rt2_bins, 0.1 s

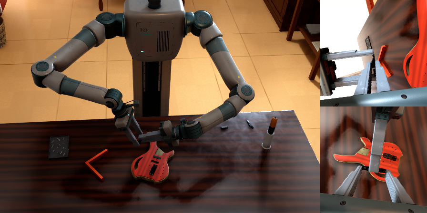R 567 -108 160, 11 41 -91, 97 -25 0, 63. L 571 -88 160, -22 -88 -42, 10 41 -91, 11. Base. Camera 1805 -134 1547, -72 7 -69, 8 100 3

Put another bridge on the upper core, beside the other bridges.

0 128 128 128 128 128 128 150 128 128 128 128 127 128 192 128 128 128
